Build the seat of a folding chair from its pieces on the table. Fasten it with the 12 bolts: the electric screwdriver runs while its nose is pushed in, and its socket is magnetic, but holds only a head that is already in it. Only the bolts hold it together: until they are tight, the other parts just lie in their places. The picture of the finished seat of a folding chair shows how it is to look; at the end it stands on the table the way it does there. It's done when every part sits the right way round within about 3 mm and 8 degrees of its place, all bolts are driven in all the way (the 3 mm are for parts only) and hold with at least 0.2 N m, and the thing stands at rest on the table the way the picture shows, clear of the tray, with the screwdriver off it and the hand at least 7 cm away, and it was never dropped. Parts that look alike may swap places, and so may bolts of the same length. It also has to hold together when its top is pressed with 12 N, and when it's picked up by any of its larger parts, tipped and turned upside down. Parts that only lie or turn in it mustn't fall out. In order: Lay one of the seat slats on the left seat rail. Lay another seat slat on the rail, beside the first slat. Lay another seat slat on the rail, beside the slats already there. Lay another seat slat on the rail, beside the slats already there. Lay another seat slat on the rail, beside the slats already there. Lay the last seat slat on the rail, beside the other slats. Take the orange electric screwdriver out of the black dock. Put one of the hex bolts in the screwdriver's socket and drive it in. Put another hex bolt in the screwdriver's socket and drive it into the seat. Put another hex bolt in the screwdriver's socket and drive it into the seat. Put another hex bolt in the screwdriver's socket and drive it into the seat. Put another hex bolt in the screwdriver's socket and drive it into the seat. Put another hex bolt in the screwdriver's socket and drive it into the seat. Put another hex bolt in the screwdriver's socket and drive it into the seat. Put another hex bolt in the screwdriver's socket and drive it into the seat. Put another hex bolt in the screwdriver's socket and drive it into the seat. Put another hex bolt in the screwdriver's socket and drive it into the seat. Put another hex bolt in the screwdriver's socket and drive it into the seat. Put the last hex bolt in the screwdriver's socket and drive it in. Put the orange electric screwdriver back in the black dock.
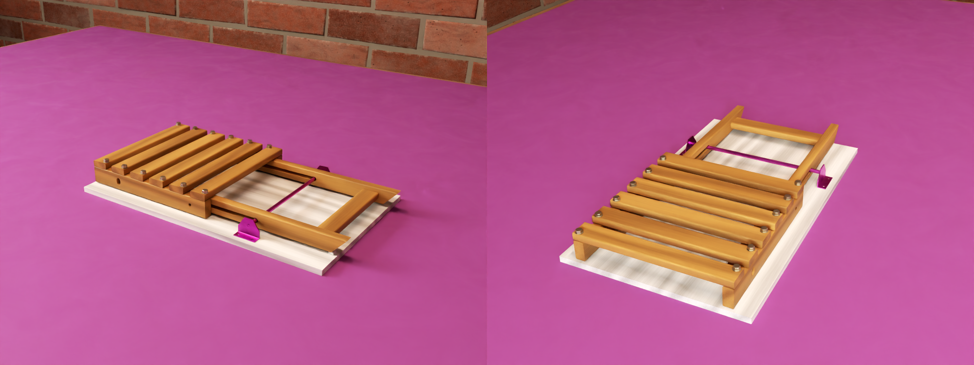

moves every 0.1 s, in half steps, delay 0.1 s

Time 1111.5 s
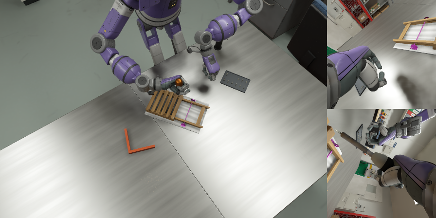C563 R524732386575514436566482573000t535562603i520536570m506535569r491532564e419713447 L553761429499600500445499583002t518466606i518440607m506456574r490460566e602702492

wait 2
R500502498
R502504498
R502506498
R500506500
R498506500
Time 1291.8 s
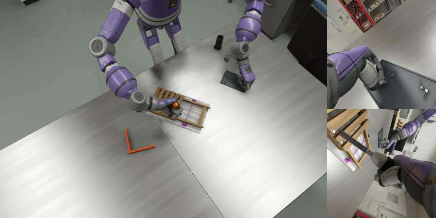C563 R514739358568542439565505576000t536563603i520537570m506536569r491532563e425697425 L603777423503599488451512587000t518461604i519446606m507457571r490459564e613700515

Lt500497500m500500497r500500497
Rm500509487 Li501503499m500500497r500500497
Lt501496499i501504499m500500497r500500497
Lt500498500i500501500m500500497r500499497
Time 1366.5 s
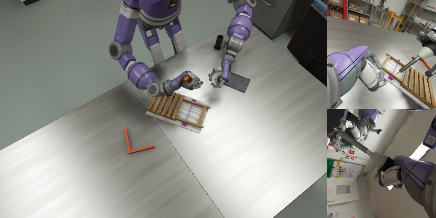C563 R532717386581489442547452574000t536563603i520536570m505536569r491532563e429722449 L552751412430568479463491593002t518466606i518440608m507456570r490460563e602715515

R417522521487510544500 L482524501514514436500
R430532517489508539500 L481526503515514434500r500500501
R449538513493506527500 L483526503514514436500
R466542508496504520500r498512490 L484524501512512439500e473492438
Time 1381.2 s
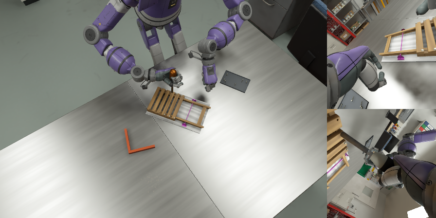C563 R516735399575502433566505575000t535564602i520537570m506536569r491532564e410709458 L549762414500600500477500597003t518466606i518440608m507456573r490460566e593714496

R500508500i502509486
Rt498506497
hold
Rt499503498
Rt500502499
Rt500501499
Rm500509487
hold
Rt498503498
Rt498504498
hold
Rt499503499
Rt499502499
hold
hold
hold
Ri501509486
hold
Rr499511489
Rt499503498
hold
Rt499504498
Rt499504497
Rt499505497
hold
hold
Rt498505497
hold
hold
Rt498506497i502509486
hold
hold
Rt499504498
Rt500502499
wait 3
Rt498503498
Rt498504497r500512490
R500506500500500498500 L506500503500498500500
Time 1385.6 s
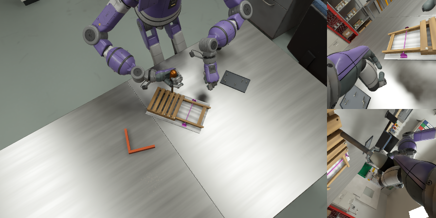C563 R516736398575507434566503575000t535563603i520536570m506535569r491532563e410708455 L553761418500600499467501595003t518466606i518440608m507456573r490460566e595714500

R510510478521502506500m499510487 L568490562496458499500
R511512476525500507500 L575492565496456499500
R511514476525500507500 L577500566496454499500e523504561
R509514475525500507500i501509486 L579506566496454497500
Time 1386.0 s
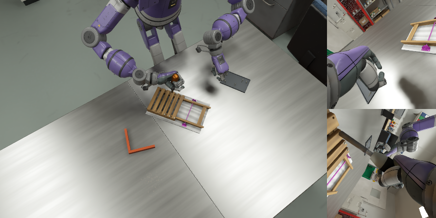C563 R519738392574523436566494575000t535563603i520536570m505535569r491532563e411703446 L570760432501600495437504578003t518466606i518440608m507456573r490460566e600715512

R507512475525502507500 L577512566496454497500
R506508479521502506500t499503498 L568520562498458500500
R507502485517502505500t499504498m500510487 L553526551498466500500e510500545
R504494489512502502500 L538534536498478498500
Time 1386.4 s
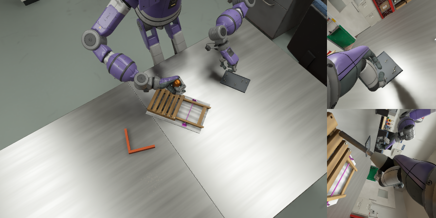C563 R520741389572534440567487573000t535563603i520536570m505535569r491532563e413701440 L583764444503600494419506558003t518466606i518440608m507456573r490460566e603716524

R502488490510500502500t498504498 L524542523498486498500
R499484494t498505498r498512490 L512542512
R501482496t499503498 L503534505500498500500
R500486500502500502500t499502499m500510487 L500524502
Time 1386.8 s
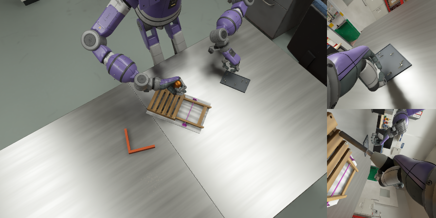C563 R520738387572535441567485573000t535564603i520537570m505535569r491532563e413699438 L586771446504600493416507554003t518466606i518440608m507456573r490460566e602717527

L498512502
Rt499503498
hold
Rt499504498m501510487 L500500500
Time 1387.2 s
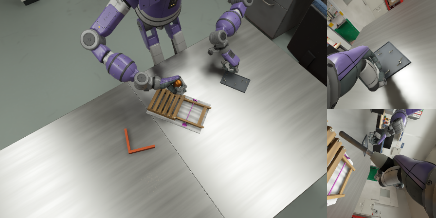C563 R520737388572536441567485573000t535563603i520536570m506535569r491532563e413698438 L586772446504600494416507554003t518466606i518440608m507456573r490460566e602718527

Rt499504498r499512490
hold
Rt499503498
Rt499502499
hold
Ri502509486
hold
Rm500510488
hold
hold
hold
hold
Ri501509486m499510487
R500498500
hold
hold
hold
Rr499512491
hold
hold
Rm500509487
hold
hold
hold
hold
Rr499512490
Rm501510487
hold
hold
hold
hold
hold
hold
Rm500509487
hold
hold
hold
hold
Rm499510487
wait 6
Rm500509487
hold
hold
hold
hold
hold
Rm501510487
hold
hold
hold
Rr499512489
hold
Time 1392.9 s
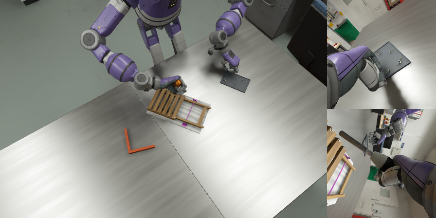C563 R520737387572536441567485573000t535563603i520537570m506535569r491532563e413698438 L586772446504600494416507554003t518466606i518440608m507456573r490460566e602718527

Rm500510487
Rr499512490
hold
hold
hold
hold
Rm499510487
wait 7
Rm500510488
hold
hold
hold
hold
Ri502509486
hold
Rr498512491 L500502500
Rm501510487 L499506496502500502500
L497508493503502505500
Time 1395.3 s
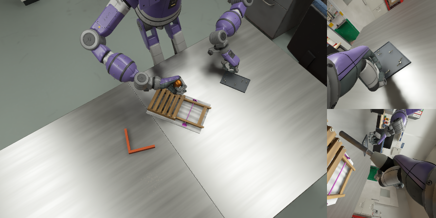C563 R520737388572536441567485573000t535563603i520537570m505536569r490532563e413698438 L585773446503600494416506554003t518466606i518440608m507456573r490460566e601718527

L495508493503502505500
Rr499512490 L493508495501502504500
Ri501509486 L493508493501502504500
L497508495
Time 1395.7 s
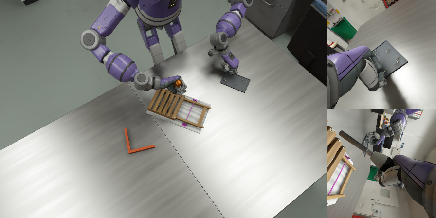C563 R520737388572536441567485573000t535563603i520537570m506536569r491532563e413698438 L584775444500600496417502556003t518466606i518440608m507456573r490460566e601718526

Rm500509487 L498510498502500502500
L500512500
L500512500
L500500500
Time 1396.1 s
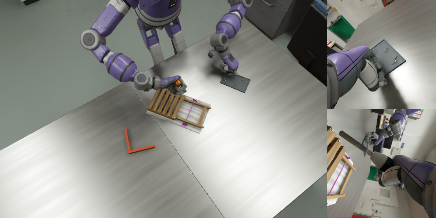C563 R520737388572536441567485573000t535563603i520537570m506535569r491532563e413698438 L584776444499600496417501556002t517466605i518440608m507456573r490460566e600719526

hold
Lt500501502
Rm499510487 Lt500501501
hold
Lt500501501
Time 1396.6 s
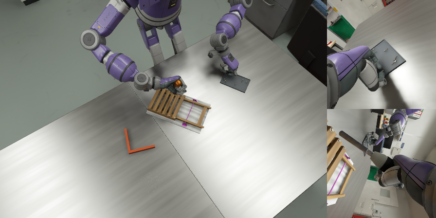C563 R520737387572536441567485573000t535563603i520537570m505535569r491532563e413698438 L584776444499600496417501556003t517466606i518440608m507456573r490460566e600719526

hold
Lt500498500i500503500
Lt500499499i500502499
L502502500t500498499m500500498r500500497
Rm500510487 L502502500i500501499m500500497
Lt500499500m500500497r500500497
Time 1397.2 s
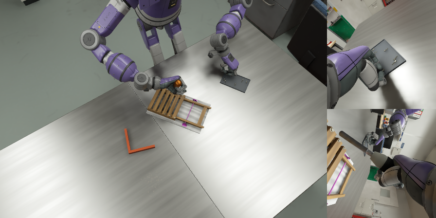C563 R520737387572536441567485573000t535563603i520537570m505535569r491532563e413698438 L584776444499600496417501556000t518464605i519442607m507456571r490460563e600719526

Rr499512490 Lm500500497r500499498
Lt500499500r500499498
Li500501500
Lr500500499
Rm501510487
Lt500499500m500500499
hold
Li500501500
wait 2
Lt500499500
Rm500510487
Li500501500
hold
Lt500499500
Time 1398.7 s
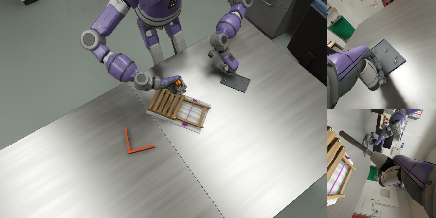C563 R520737387572536441567485573000t535563603i520537570m506535569r491532563e413698438 L584776444499600496417501556000t518461605i519445607m507456568r490459561e600719526

Li500501500
Rm499510487
Lt500499500
L498500498i500501500
L497500495
L497500493t500499500
L498500491i500501500
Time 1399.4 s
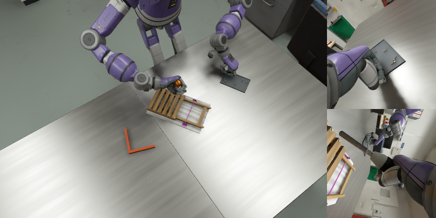C563 R520737387572536441567485573000t535563603i520537570m505535569r491532563e413698438 L584776443499600496417501556000t518460606i519446607m507456568r490459561e600719525

L498500489
Rm500510487 L498500487
L498500487t500499500
L500502488i500501500
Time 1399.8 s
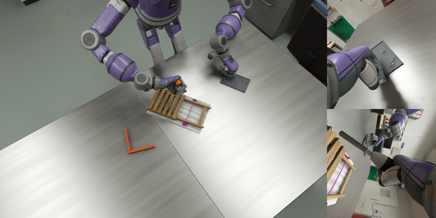C563 R520737387572536441567485573000t535563603i520537570m505535569r491532563e413698438 L583776440499600496417501556000t518460606i519446607m507456568r490459561e599720523

L502500488
L503500486
L503500486t500498499i500502499
L504500489
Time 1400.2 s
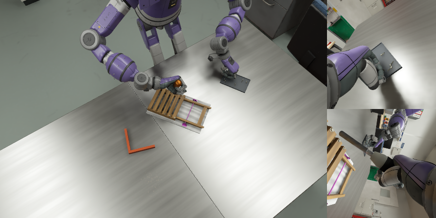C563 R520737387572536441567485573000t535563603i520537570m505535569r491532563e413698438 L584776438499600496417501556000t518460606i519446607m507456568r490459561e598720521

Rm501510487
Li500501500
L500498500t500499500
L500496502t500502500i500498500m500500501r500500501
